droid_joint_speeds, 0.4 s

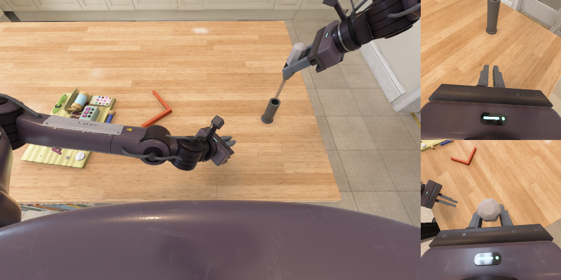R joints 99 68 -90 103 -62 21 68, 542 -220 265, 27 54 -79, 90 -44 1, 34. L joints 69 37 -111 121 -7 -42 -99, 405 -66 77, 49 -59 -65, -77 -64 0, 10. Torso joints 695. Base. Head 0 62. Camera 120 -2 627, 47 0 -88, 0 -100 0

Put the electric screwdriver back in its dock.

[-0.05, 0.02, 0.00, 0.01, 0.06, -0.07, 0.09, 0.78, 0.00, 0.00, 0.00, 0.00, 0.00, 0.00, 0.00, 0.91, 0.000, 0.000, 0.000, 0.000, 0.00, 0.00]
